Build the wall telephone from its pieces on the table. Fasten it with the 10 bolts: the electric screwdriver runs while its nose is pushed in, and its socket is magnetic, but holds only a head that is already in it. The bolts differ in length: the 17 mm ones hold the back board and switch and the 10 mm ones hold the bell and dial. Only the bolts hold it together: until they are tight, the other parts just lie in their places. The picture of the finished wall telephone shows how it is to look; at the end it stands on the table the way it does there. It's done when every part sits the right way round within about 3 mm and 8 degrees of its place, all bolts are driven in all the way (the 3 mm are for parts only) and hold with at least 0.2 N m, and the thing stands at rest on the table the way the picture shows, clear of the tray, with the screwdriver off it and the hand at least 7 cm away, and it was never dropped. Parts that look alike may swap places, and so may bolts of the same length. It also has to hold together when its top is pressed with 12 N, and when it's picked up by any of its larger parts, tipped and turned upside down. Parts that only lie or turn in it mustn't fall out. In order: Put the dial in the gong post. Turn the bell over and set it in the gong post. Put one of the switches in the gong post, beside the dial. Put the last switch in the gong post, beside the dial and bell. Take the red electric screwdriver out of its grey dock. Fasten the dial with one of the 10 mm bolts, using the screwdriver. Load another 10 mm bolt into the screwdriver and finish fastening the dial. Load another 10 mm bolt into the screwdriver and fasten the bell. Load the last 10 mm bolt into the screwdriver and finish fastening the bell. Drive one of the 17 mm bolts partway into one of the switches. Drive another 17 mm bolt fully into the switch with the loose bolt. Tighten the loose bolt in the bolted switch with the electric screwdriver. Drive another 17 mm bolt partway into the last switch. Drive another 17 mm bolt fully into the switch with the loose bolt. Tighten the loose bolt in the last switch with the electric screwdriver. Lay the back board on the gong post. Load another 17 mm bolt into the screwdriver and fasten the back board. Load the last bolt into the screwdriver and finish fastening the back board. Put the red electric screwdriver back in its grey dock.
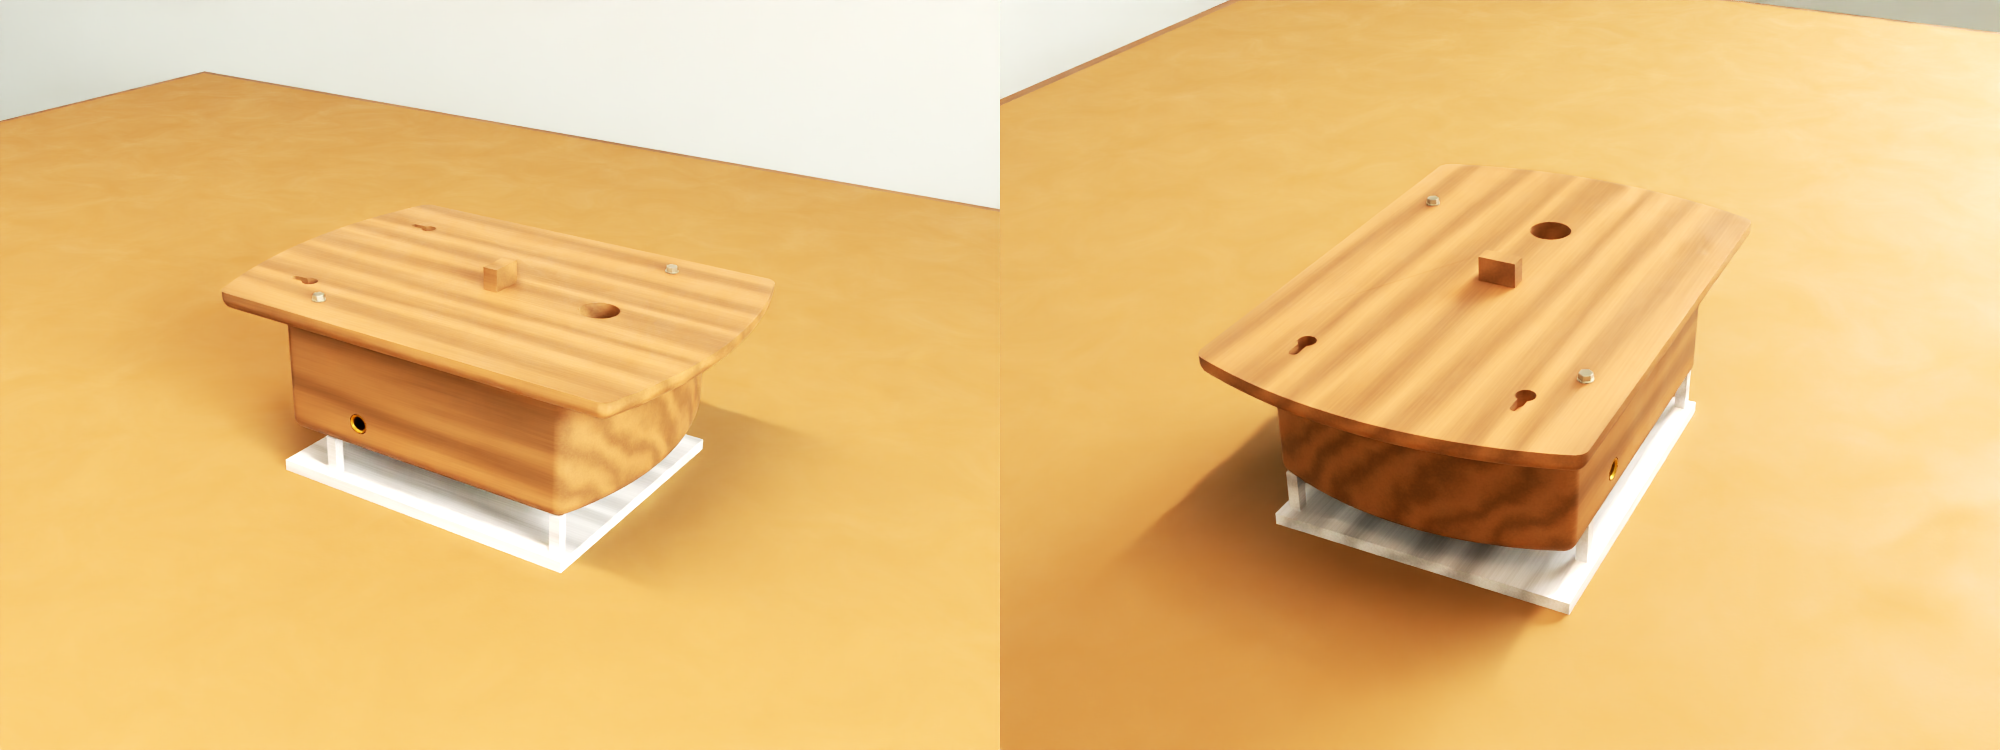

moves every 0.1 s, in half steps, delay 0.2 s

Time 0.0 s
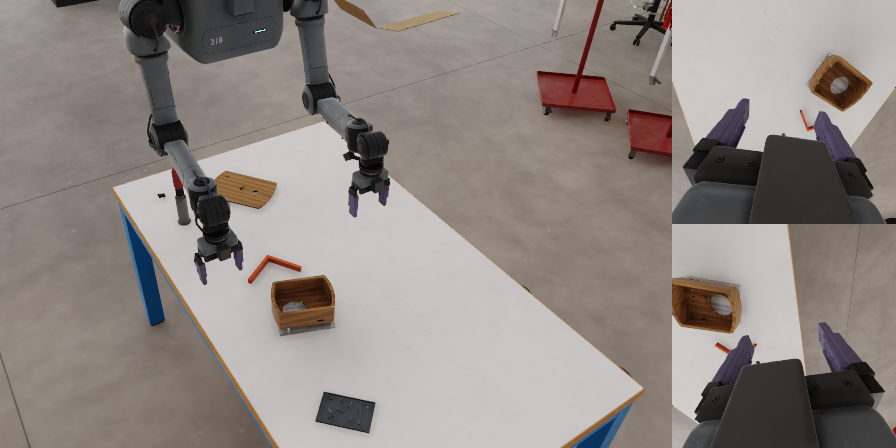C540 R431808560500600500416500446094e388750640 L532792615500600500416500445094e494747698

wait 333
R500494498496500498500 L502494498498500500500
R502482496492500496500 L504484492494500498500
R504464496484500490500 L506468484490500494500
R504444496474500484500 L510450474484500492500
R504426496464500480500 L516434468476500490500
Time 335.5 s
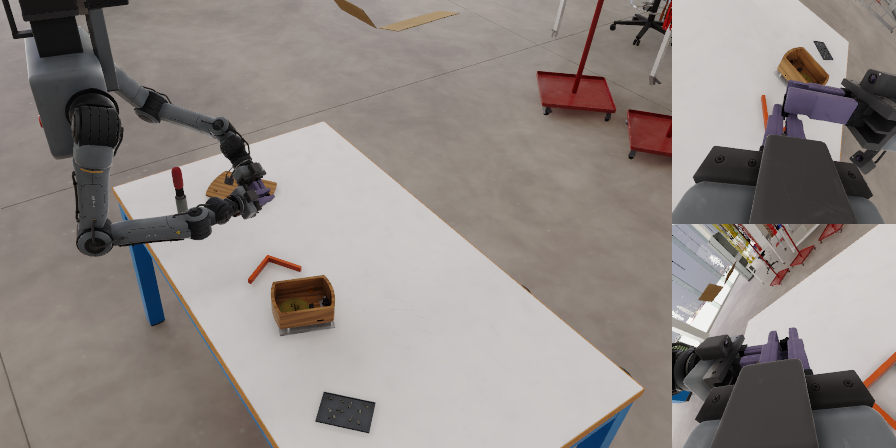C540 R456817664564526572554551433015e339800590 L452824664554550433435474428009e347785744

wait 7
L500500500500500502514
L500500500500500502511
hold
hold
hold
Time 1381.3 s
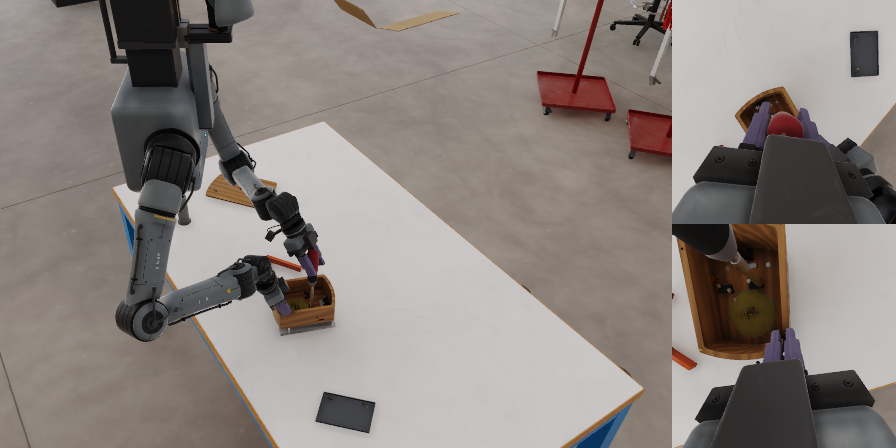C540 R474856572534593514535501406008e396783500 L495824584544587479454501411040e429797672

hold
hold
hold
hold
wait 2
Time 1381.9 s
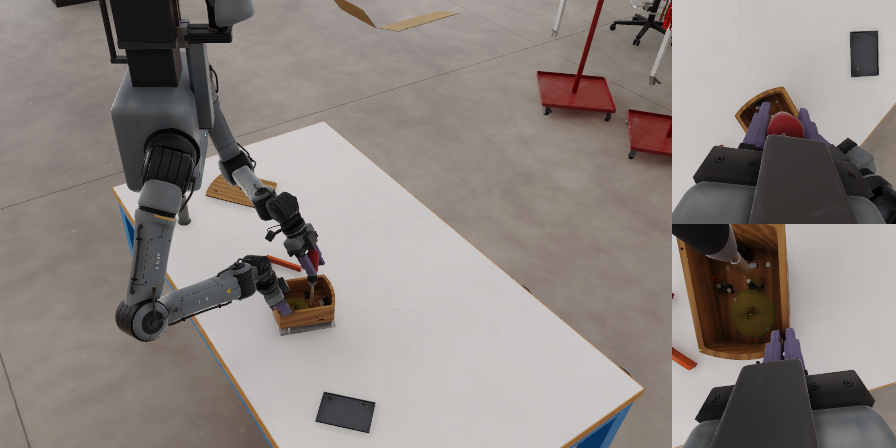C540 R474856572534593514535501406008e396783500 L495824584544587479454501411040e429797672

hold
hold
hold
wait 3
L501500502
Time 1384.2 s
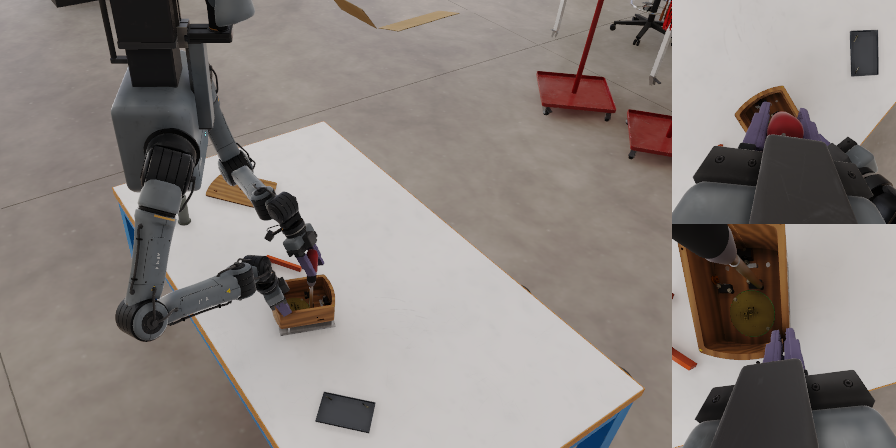C540 R474856572534593514535501406008e396783500 L495824585543588479455501411040e428798672

hold
hold
hold
hold
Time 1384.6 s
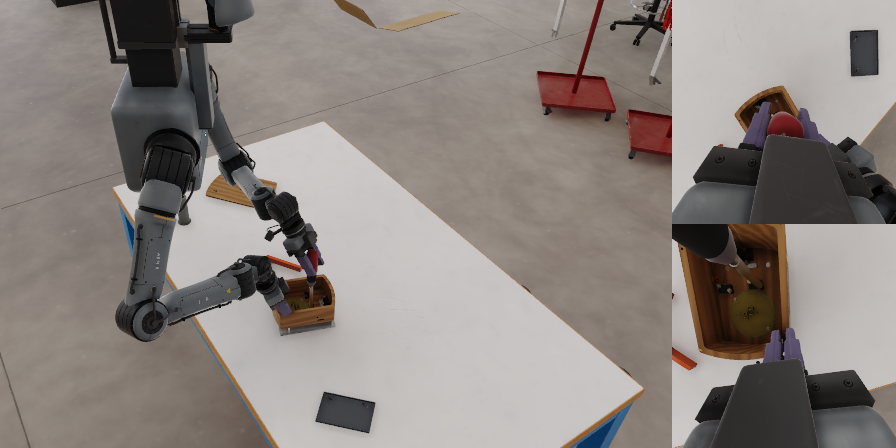C540 R474856572534593514535501406008e396783500 L495824585543588479454501411040e428798672

hold
hold
hold
hold
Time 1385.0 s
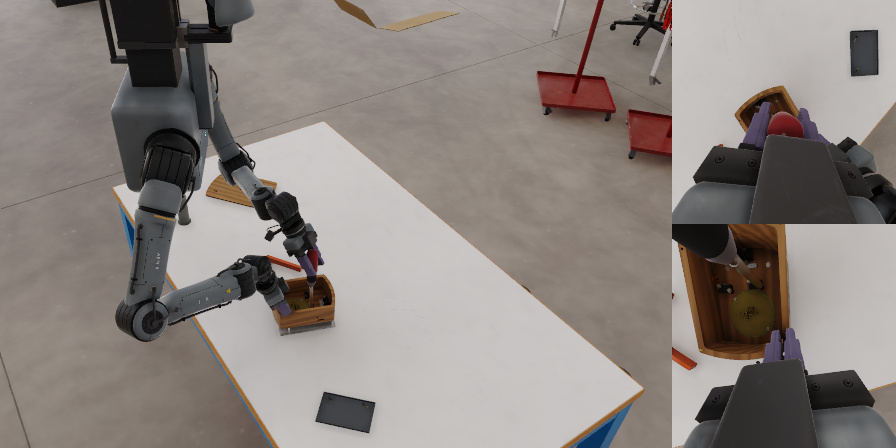C540 R474856572534593514535501406008e396783500 L495824585543588479455501411040e428798672

hold
hold
hold
hold
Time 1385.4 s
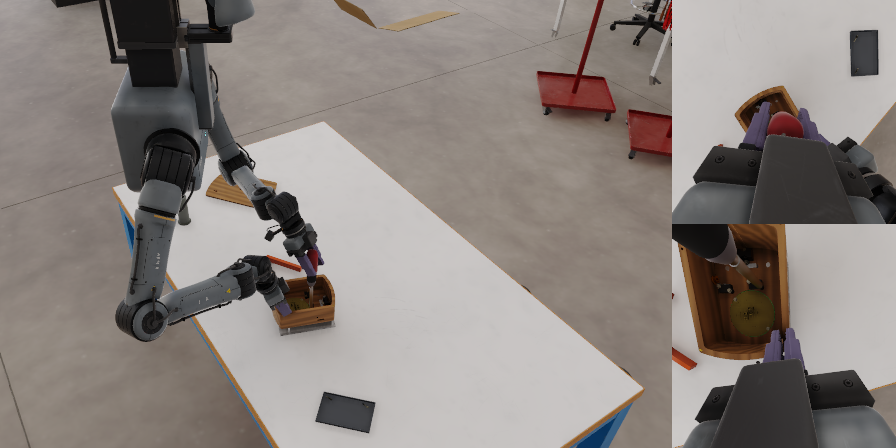C540 R474856572534593514535501406008e396783500 L495824585543588479454501411040e428798672

hold
hold
hold
hold
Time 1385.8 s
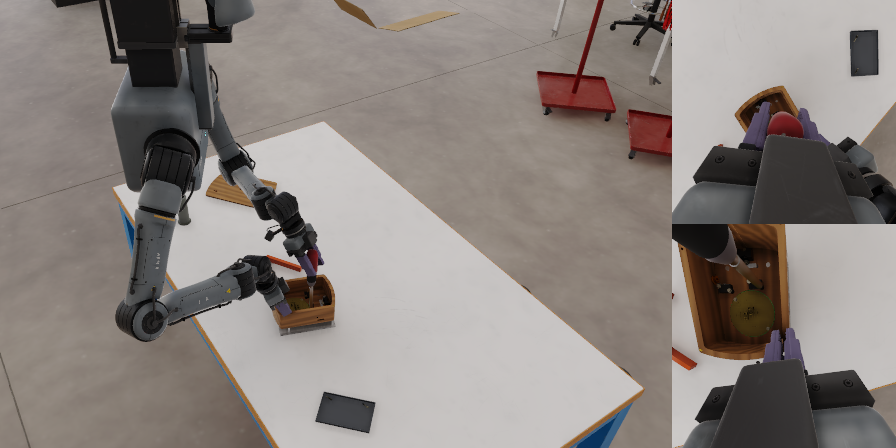C540 R474856572534593514535501406008e396783500 L495824585543588479454501411040e428798672

hold
hold
hold
hold
hold
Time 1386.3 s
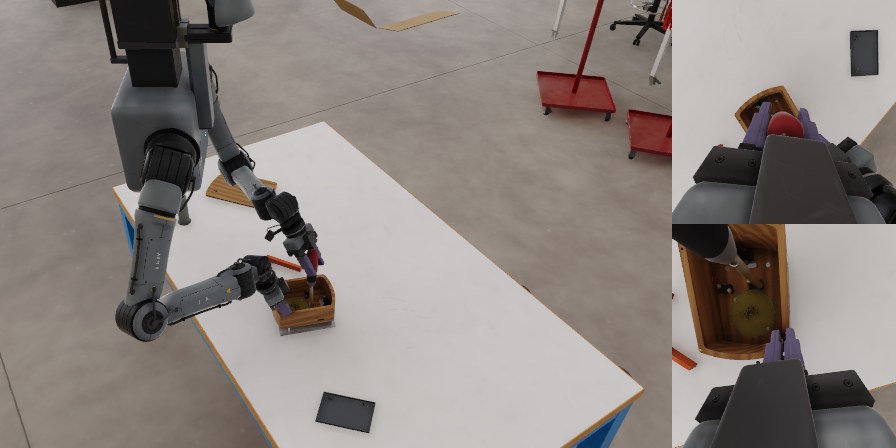C540 R474856572534593514535501406008e396783500 L495824585543588479454501411040e428798672

hold
hold
hold
hold
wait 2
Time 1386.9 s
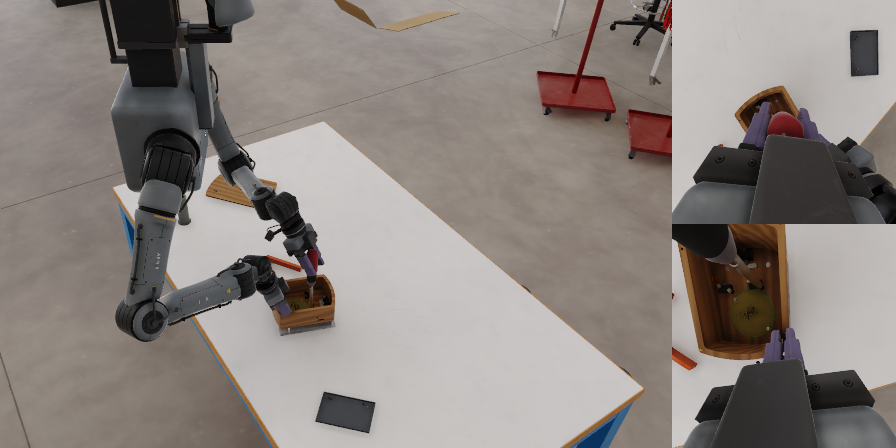C540 R474856572534593514535501406008e396783500 L495824585543588479454501411040e428798672

hold
hold
hold
hold
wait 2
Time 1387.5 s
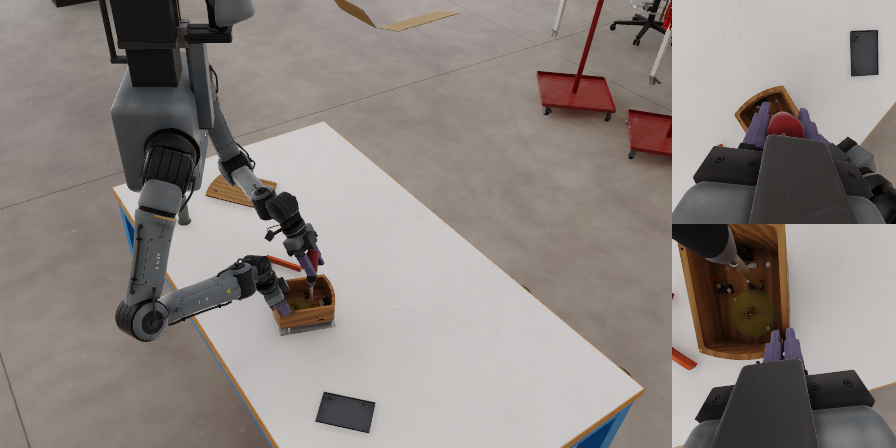C540 R474856572534593514535501406008e396783500 L495824585543588479454501411040e428798672

hold
hold
hold
hold
hold
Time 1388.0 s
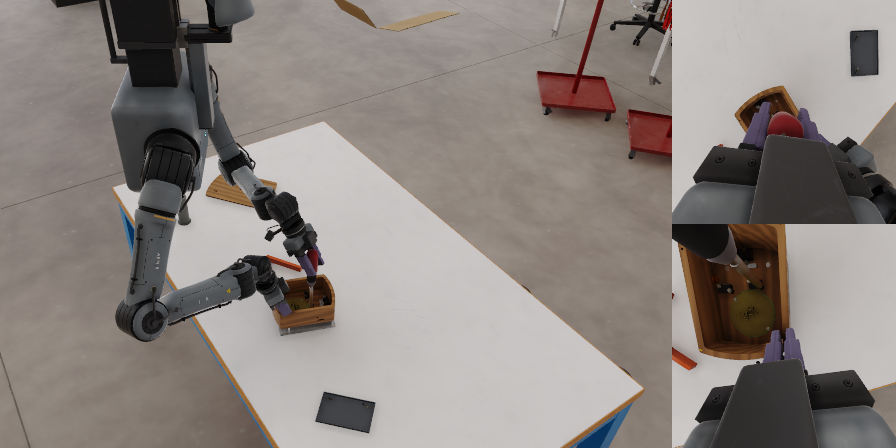C540 R474856572534593514535501406008e396783500 L495824585543588479455501411040e428798672

hold
hold
hold
hold
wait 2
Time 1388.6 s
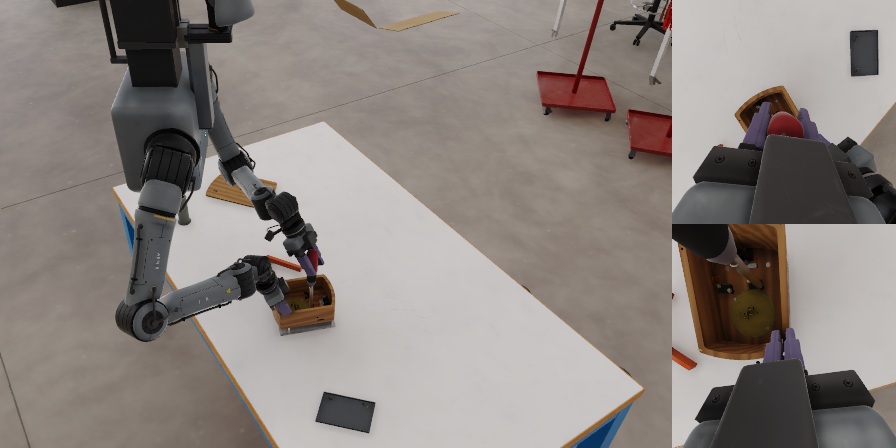C540 R474856572534593514535501406008e396783500 L495824585543588479454501411040e428798672

hold
hold
hold
hold
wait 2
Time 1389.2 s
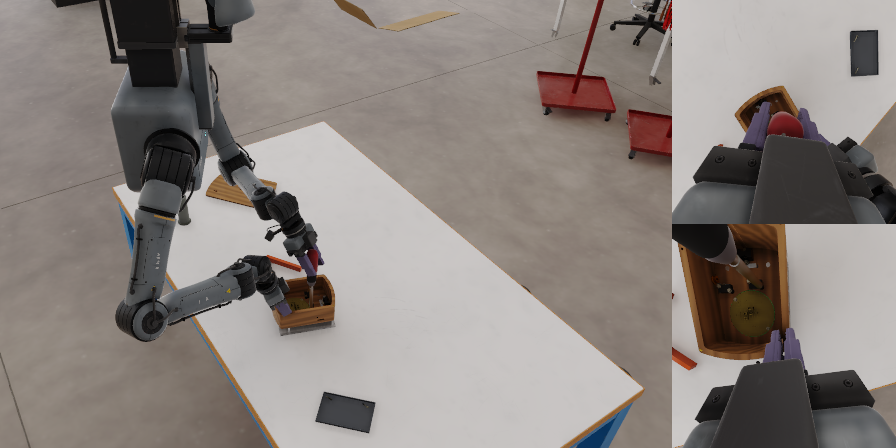C540 R474856572534593514535501406008e396783500 L495824585543588479454501411040e428798672

hold
hold
hold
hold
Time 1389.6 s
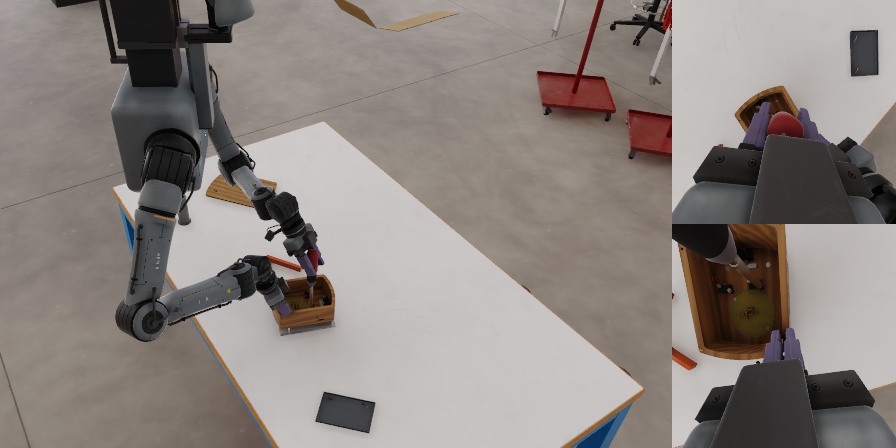C540 R474856572534593514535501406008e396783500 L495824585543588479454501411040e428798672

hold
hold
hold
L501500502
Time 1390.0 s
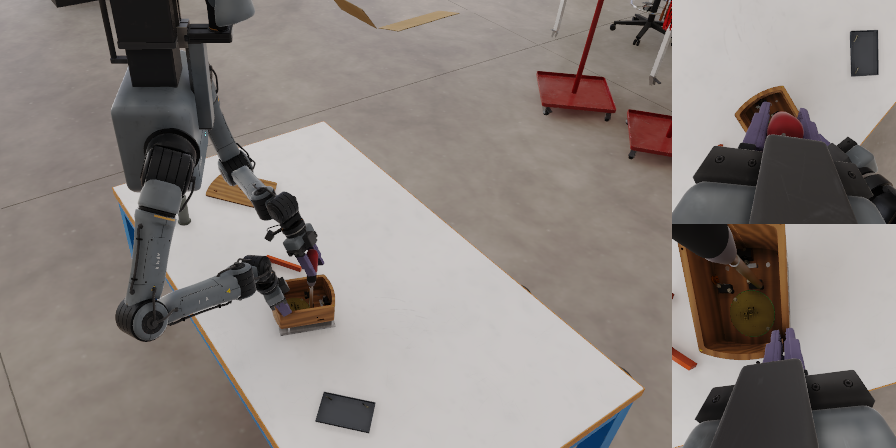C540 R474856572534593514535501406008e396783500 L495824585543588479455501411040e428798672

L504500502
L501498502
L498498501
hold
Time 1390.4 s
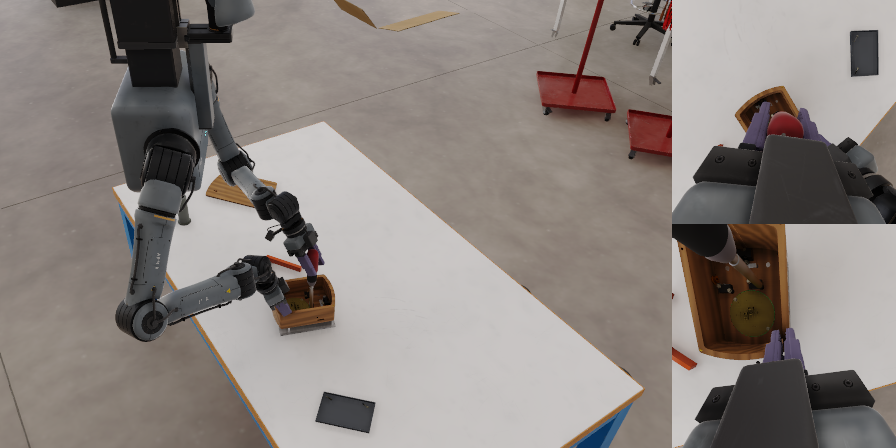C540 R474856572534593514535501406008e396783500 L495824585543588479455501411040e428798672

L499498498
L501498497
L502498503
hold
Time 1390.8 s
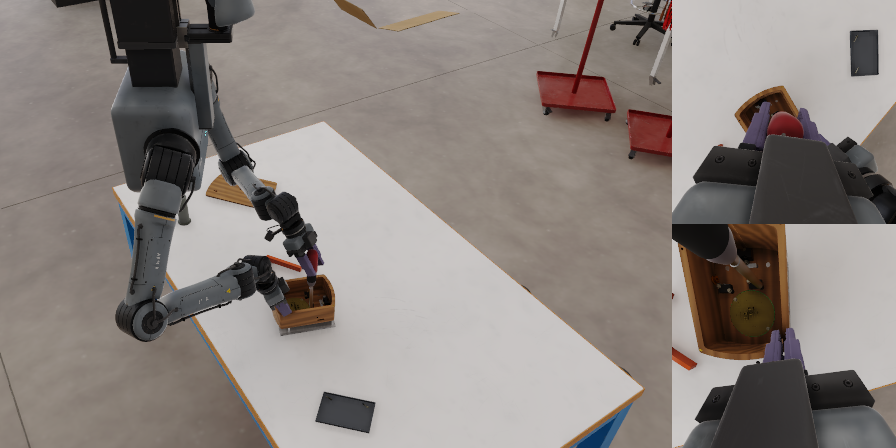C540 R474856572534593514535501406008e396783500 L495824584544588479455502411040e429797672

L497500502
L497500499
L503500501
hold
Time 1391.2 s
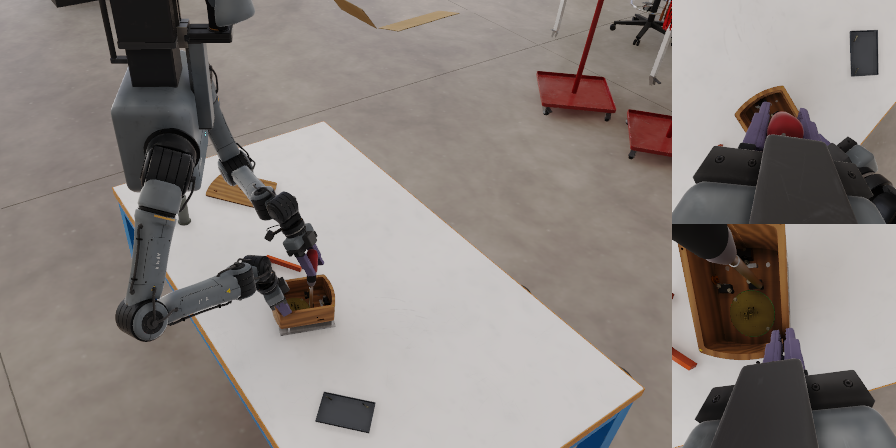C540 R474856572534593514535501406008e396783500 L495824584544587479454501411040e429797673

L498500504
L495500503
L498500497
L502500496
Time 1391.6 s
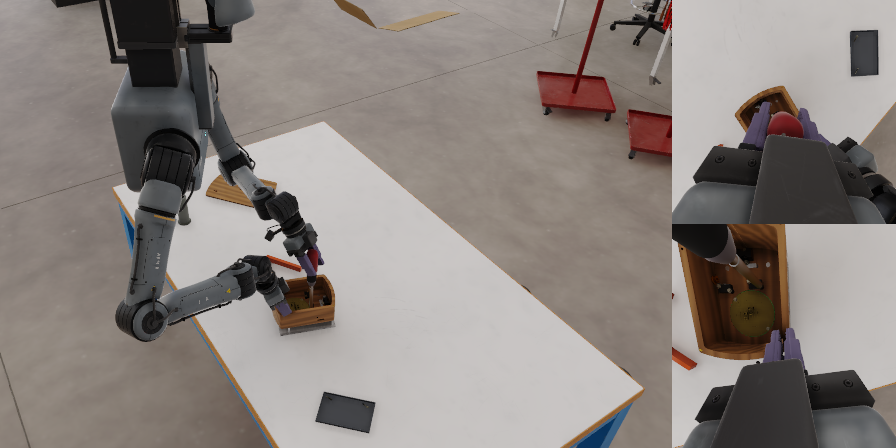C540 R474856572534593514535501406008e396783500 L495824585544587479454501411040e428798673

L503500505
L501500509
L497500502
L496500498
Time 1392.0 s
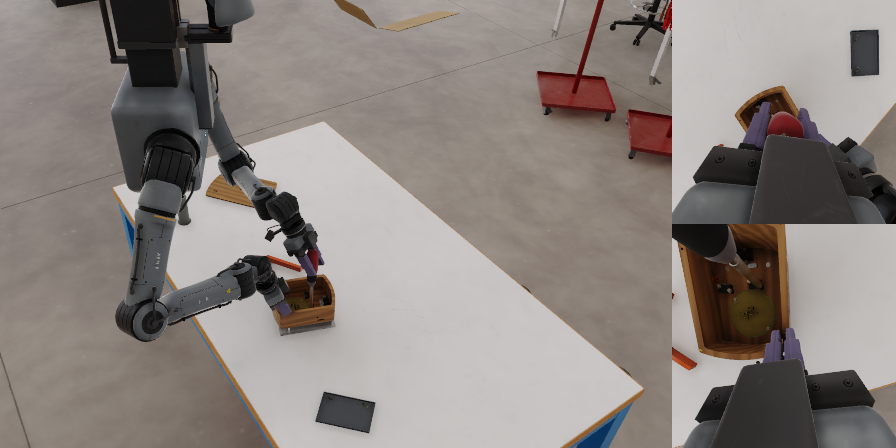C540 R474856572534593514535501406008e396783500 L495824585543588479454501411040e428798672

L503500498
L505500501
L498500504
hold
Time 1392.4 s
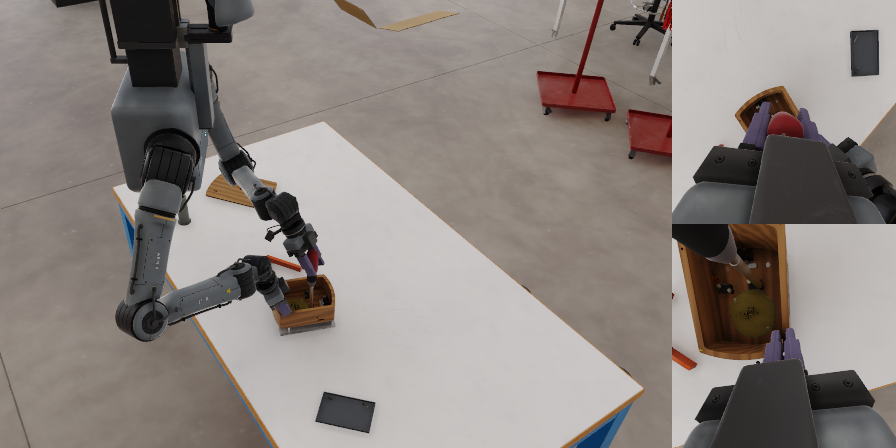C540 R474856572534593514535501406008e396783500 L495824584543588479454501411040e428797672

L498502501
L503502501
hold
hold
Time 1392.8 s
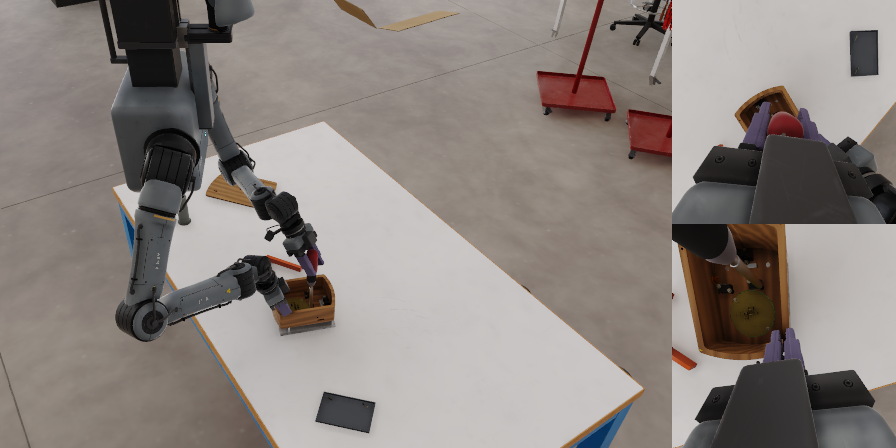C540 R474856572534593514535501406008e396783500 L495824585543588479454501411040e428797672

hold
hold
hold
hold
hold
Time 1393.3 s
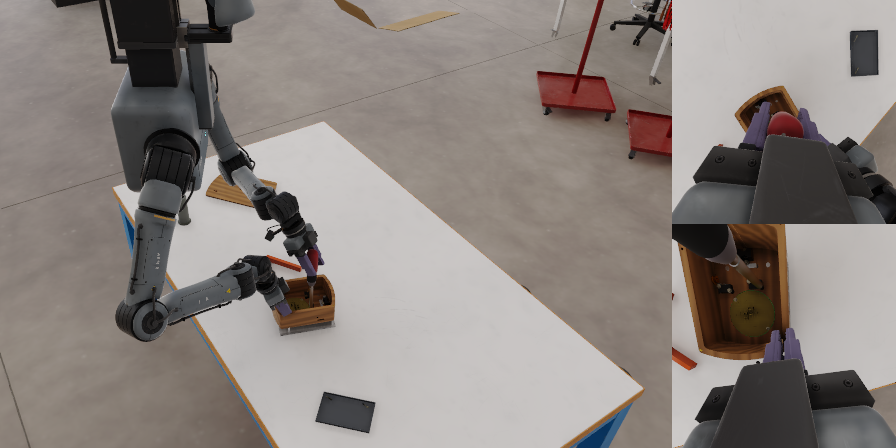C540 R474856572534593514535501406008e396783500 L495824585543588479454501411040e428798672

hold
hold
hold
hold
hold
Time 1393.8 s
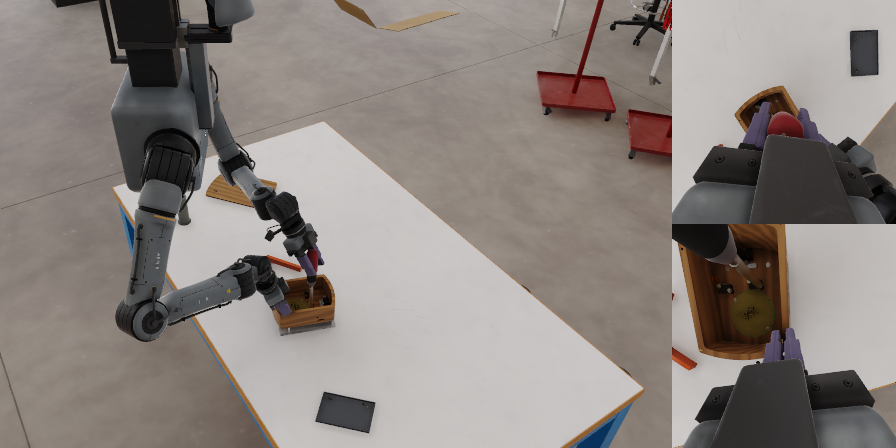C540 R474856572534593514535501406008e396783500 L495824585543588479455501411040e428798672

hold
hold
hold
hold
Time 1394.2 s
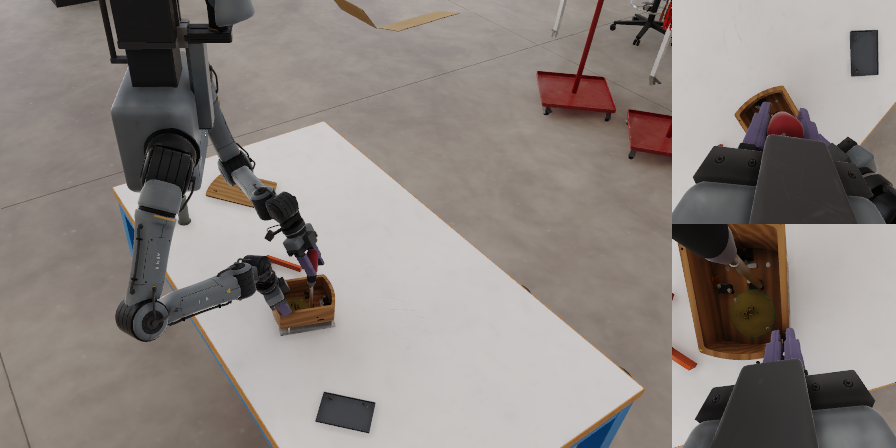C540 R474856572534593514535501406008e396783500 L495824585543588479455501411040e428798672

hold
hold
hold
hold
hold
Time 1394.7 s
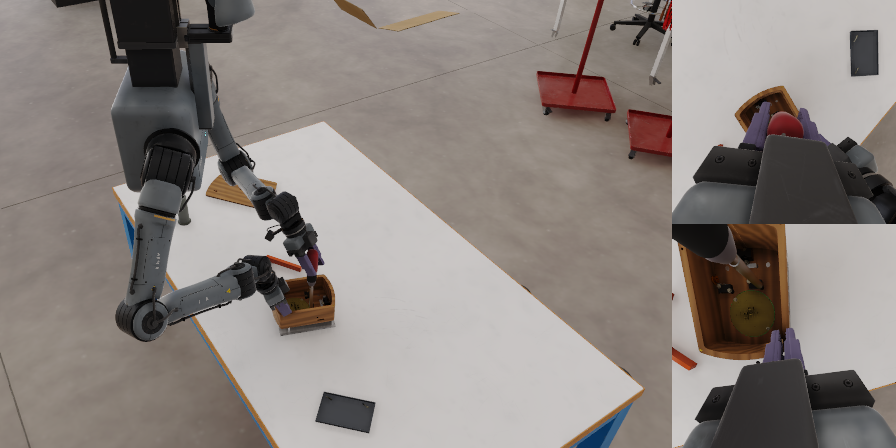C540 R474856572534593514535501406008e396783500 L495824585543588479454501411040e428798672

hold
hold
hold
hold
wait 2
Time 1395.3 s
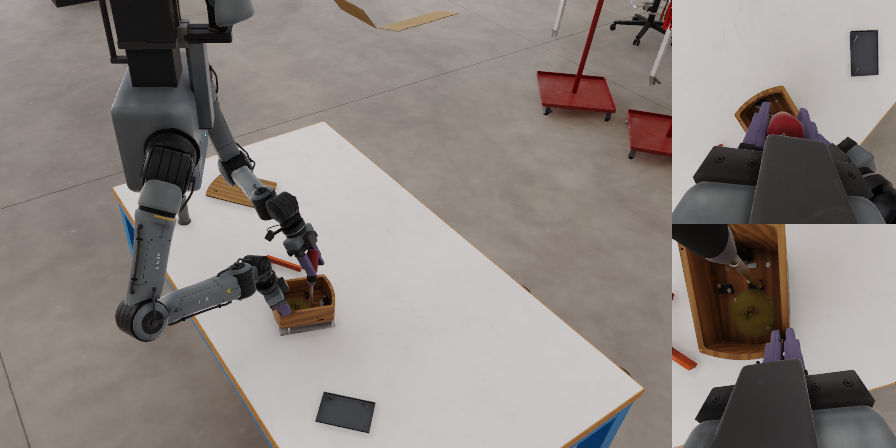C540 R474856572534593514535501406008e396783500 L495824585543588479455501411040e428798672

hold
hold
hold
hold
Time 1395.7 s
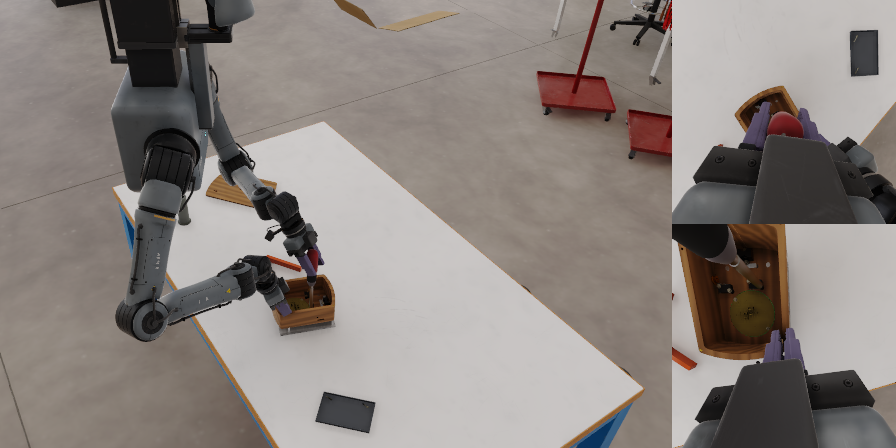C540 R474856572534593514535501406008e396783500 L495824585543588479454501411040e428798672

hold
hold
hold
hold
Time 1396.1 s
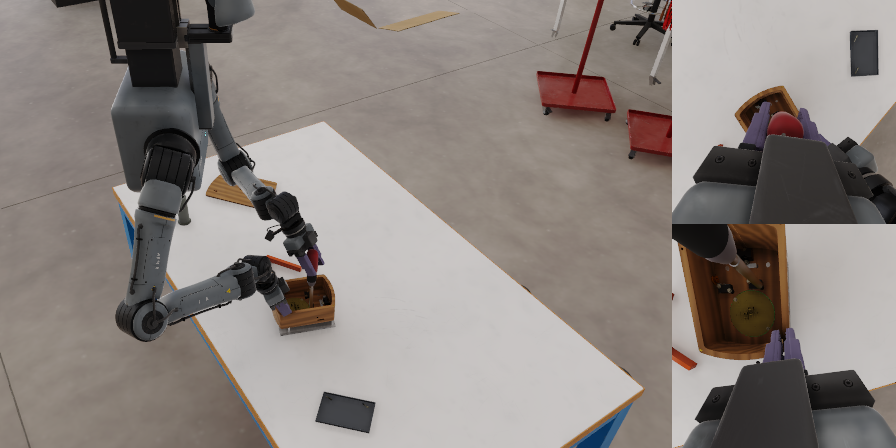C540 R474856572534593514535501406008e396783500 L495824585543588479454501411040e428798672

hold
hold
hold
hold
hold
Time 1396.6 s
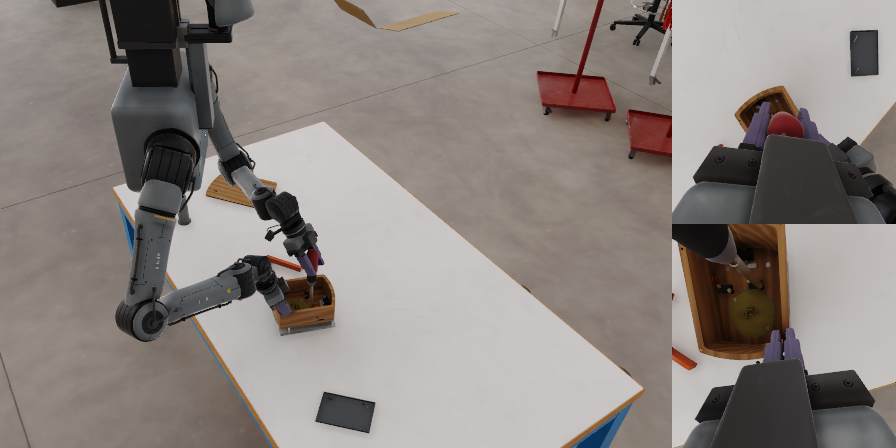C540 R474856572534593514535501406008e396783500 L495824585543588479455501411040e428798672

hold
hold
hold
hold
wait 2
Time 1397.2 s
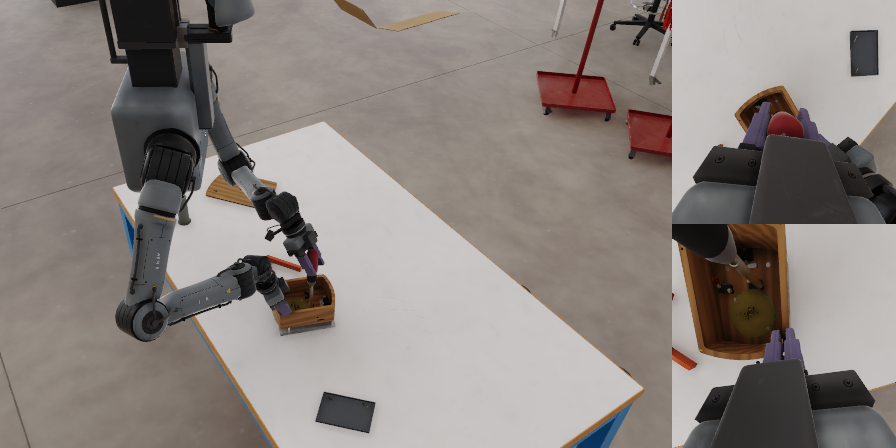C540 R474856572534593514535501406008e396783500 L495824585543588479454501411040e428798672

hold
hold
hold
hold
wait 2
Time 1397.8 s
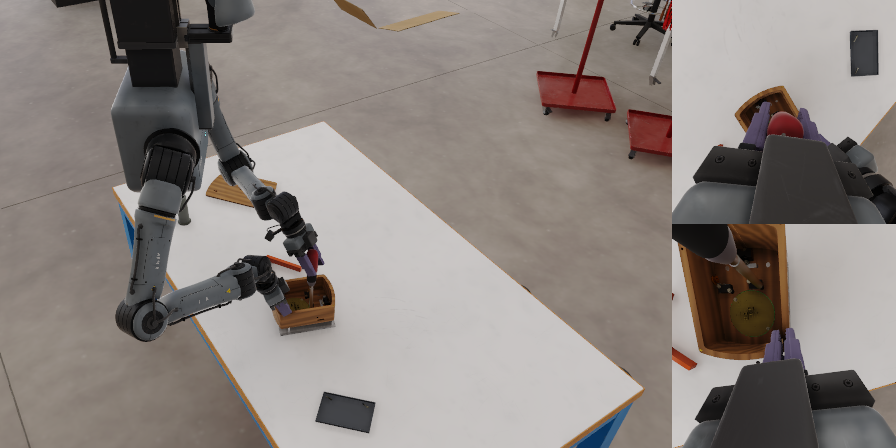C540 R474856572534593514535501406008e396783500 L495824585543588479455501411040e428798672

hold
hold
hold
hold
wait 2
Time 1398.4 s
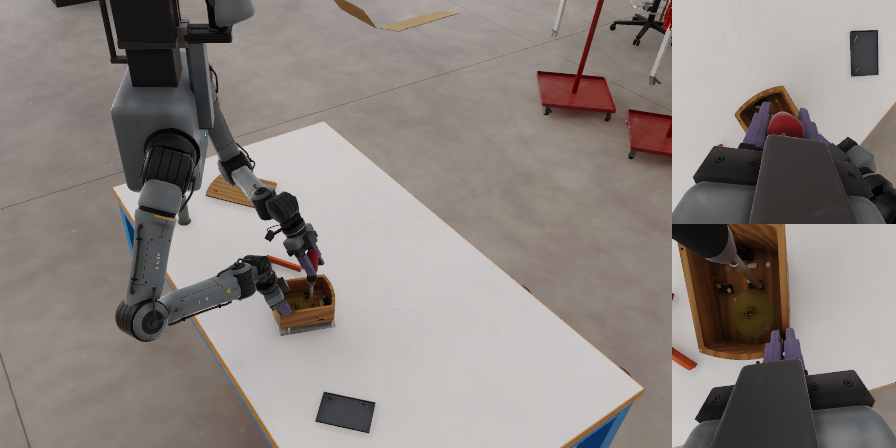C540 R474856572534593514535501406008e396783500 L495824585543588479454501411040e428798672

hold
hold
hold
hold
